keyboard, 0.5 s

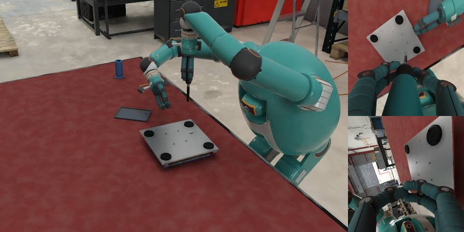R -12 772 1356, 36 36 -86, 1 92 39, 0, tips 0 -5 129, 12 4 130, -12 3 129. L 66 616 1315, 1 100 0, 18 0 98, 22, tips 0 20 145, 12 -18 146, -12 -20 146. Base. Camera 913, 1 52 86, 100 -2 0

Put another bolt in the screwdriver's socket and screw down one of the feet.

R> d41 r7 s40 k32 q8 j28 index 0 -1 0 L> a22 f3 s7 e5 x15
